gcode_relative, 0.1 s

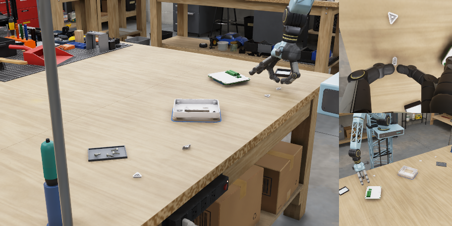R 590 -458 30, 9 12 -99, 100 -4 8, 3, tips 0 -14 158, 30 125 157, 0 12 161, -30 124 157. Camera -187 1253 602, 59 -72 -36, -78 -63 -1

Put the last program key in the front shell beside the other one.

G91 G1 X-0.2 Y0.1 Z-0.4 A0.1 B0.1 C-0.4 S3.6
